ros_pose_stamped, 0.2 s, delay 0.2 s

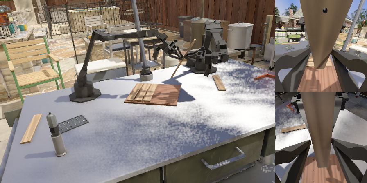R 355 81 234, 45 55 -70, 77 -64 -1, 45. L 376 105 241, -64 -77 0, -77 64 0, 41. Camera 1384 -551 574, -86 29 -41, 35 93 -8
right_pose: {position: {x: 0.3549, y: 0.0808, z: 0.2341}, orientation: {x: -0.836, y: -0.392, z: -0.346, w: 0.166}}
right_gripper: {position: 0.0452}
left_pose: {position: {x: 0.3764, y: 0.1051, z: 0.2413}, orientation: {x: 0.301, y: -0.640, z: 0.299, w: 0.640}}
left_gripper: {position: 0.0412}

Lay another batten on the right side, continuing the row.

right_pose: {position: {x: 0.3556, y: 0.0802, z: 0.2342}, orientation: {x: -0.836, y: -0.392, z: -0.346, w: 0.165}}
right_gripper: {position: 0.0370}
left_gripper: {position: 0.0562}
